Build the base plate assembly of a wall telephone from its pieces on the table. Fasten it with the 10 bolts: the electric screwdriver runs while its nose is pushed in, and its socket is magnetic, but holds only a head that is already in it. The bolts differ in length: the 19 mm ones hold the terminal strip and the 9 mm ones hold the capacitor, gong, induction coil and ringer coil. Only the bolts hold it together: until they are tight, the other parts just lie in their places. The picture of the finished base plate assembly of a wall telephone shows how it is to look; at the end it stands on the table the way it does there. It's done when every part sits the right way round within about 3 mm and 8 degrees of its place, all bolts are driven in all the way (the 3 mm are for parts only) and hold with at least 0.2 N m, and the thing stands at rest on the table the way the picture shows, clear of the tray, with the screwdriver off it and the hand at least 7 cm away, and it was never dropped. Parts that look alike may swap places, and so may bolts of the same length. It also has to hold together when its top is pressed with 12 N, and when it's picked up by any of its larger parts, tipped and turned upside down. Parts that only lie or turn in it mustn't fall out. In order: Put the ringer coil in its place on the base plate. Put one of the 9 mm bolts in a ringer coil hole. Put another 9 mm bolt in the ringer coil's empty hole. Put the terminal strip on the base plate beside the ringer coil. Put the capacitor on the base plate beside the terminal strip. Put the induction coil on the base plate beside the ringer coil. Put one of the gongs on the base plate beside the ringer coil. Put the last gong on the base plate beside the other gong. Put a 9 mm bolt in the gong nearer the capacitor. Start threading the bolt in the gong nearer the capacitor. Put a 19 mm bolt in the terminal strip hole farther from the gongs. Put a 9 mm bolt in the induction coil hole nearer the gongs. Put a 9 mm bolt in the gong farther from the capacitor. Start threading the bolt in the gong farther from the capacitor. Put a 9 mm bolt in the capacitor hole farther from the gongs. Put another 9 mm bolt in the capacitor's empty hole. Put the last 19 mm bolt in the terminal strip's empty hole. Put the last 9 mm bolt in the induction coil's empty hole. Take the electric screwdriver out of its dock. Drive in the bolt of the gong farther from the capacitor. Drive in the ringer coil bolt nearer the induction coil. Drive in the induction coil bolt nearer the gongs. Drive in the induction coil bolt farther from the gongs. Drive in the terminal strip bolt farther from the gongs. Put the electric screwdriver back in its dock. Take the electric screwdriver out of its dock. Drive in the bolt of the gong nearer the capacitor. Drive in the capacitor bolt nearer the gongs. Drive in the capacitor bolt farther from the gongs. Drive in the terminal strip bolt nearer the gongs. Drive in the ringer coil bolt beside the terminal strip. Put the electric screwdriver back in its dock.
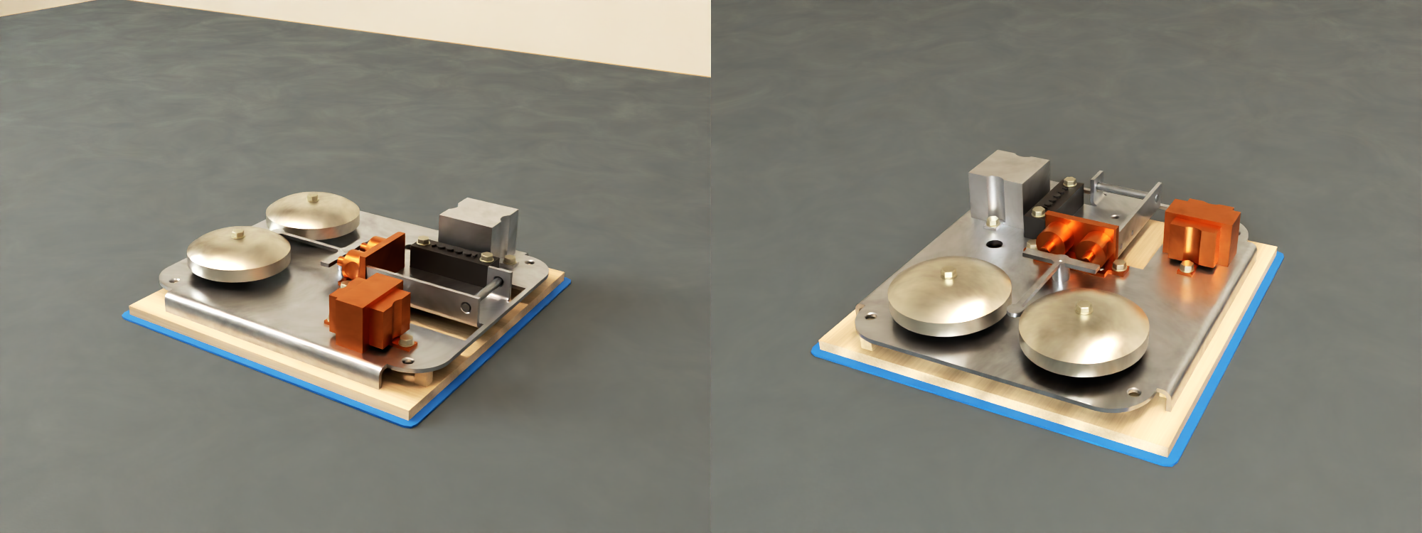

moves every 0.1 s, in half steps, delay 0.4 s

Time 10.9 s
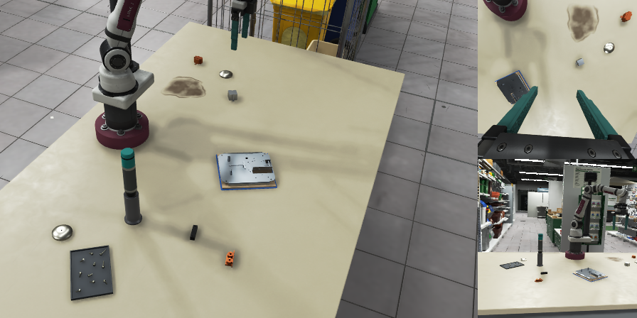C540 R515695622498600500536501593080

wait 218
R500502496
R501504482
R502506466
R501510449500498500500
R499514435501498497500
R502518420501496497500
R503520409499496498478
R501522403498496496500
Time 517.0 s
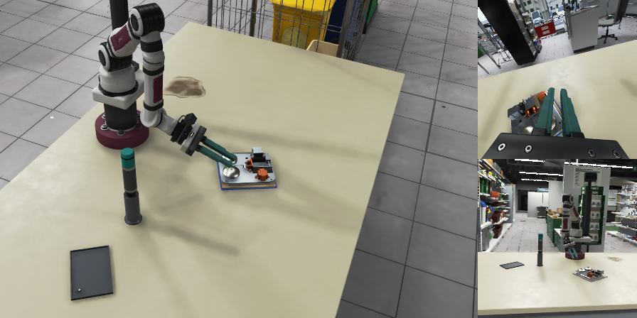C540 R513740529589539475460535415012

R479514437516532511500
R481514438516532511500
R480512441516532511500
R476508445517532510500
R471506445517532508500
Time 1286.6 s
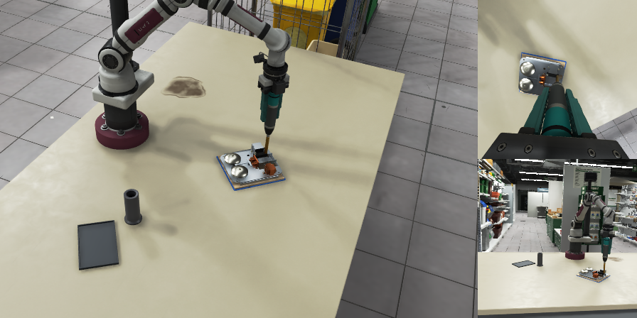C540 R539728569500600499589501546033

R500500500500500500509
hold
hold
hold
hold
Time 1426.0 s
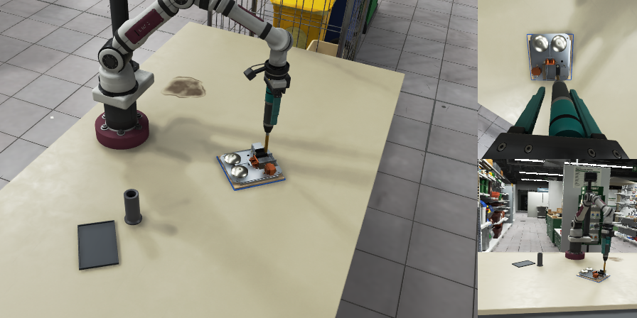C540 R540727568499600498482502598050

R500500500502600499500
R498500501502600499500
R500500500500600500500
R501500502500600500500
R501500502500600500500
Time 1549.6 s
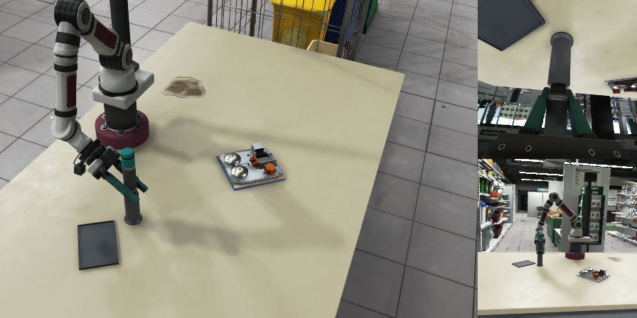C540 R454742495575559469537502593033

R501406497500498500500
R502402499
R506402504500494500500
R528418525500484500500
R558438551503472501500
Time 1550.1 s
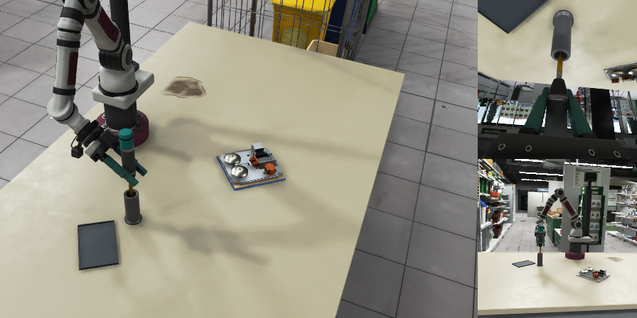C540 R454725495575559469537502593033

R573462566503466503500
R575482572505464502500
R576496573504464500500
R576504573504466500500
R576510578504468500500
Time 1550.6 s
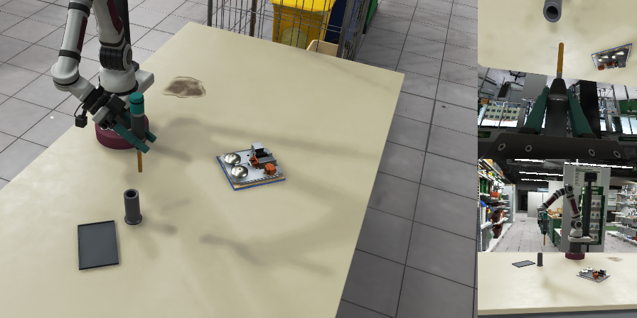C540 R463703503577561480524502597033

R577512580504470498500
R576510582503468497500
R573510581503468497500
R572512579503470497500
R574518579502470495500
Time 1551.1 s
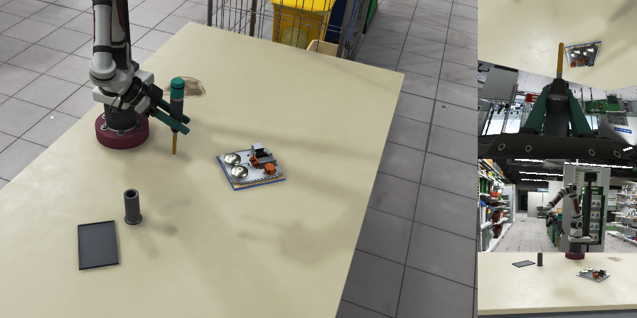C540 R484704523577563507493498600033

R572524578502470495500
R567528577501468493500
R561534574499468494500
R554542568497470493500
R541550554497474493500
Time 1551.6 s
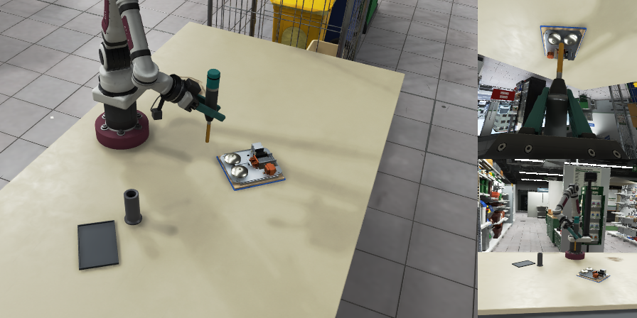C540 R505708546573561530465497593033

R527558541499480494500
R512558521
R499552507500498500500
R496540502498498501500
R498528501
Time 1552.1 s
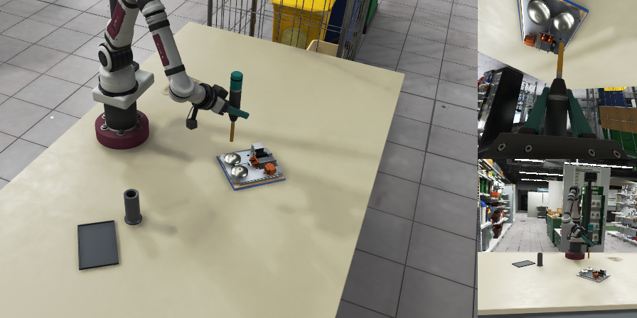C540 R520720564565559548440501580033

R500514500
hold
hold
hold
hold
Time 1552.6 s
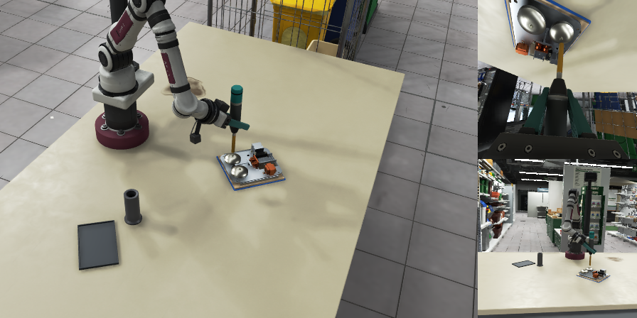C540 R520731566564558550438502578033

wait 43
R499502498
R499506498
R499508498
R499506498
hold
R500502500
R502502499
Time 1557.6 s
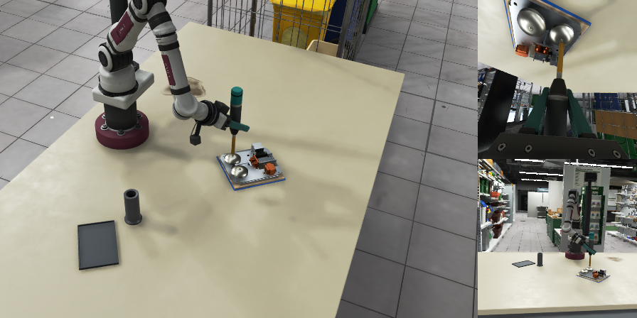C540 R520733566564558550438502578033

R502502499
R501502502
R501504502
hold
R501506502
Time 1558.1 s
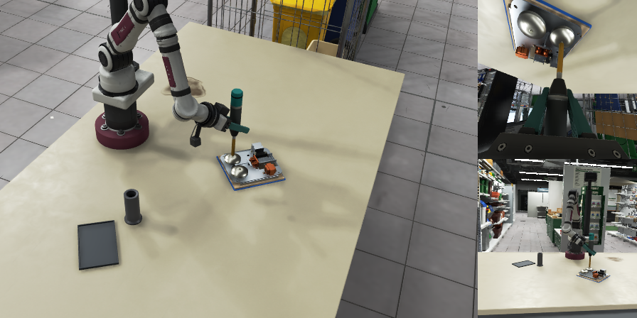C540 R520734565564558550438502578033

hold
R500506500
hold
hold
hold
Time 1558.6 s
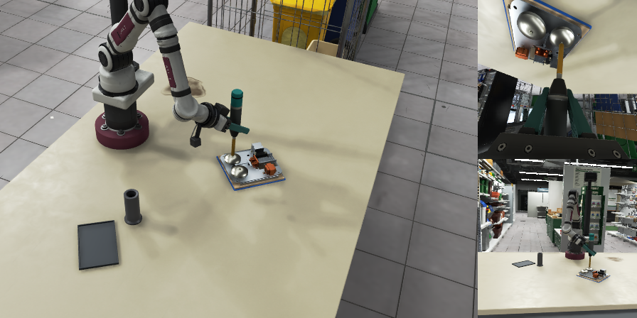C540 R520734565564559550438502578033

R500504500
R500506500
hold
hold
hold
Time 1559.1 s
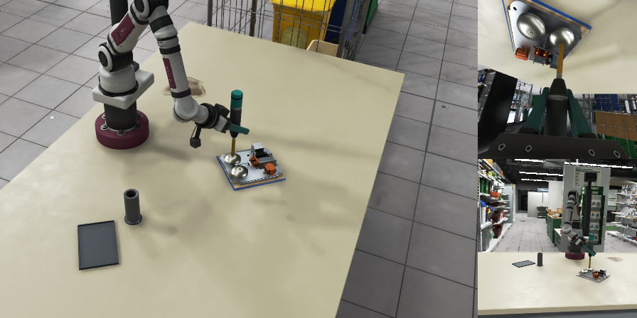C540 R520735565564558550438501578033

hold
hold
hold
hold
R503504501
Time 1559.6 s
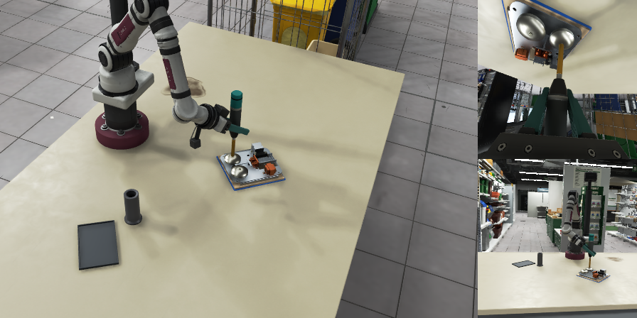C540 R520735565564558550438501578033

hold
R500504500
R500504500
hold
hold
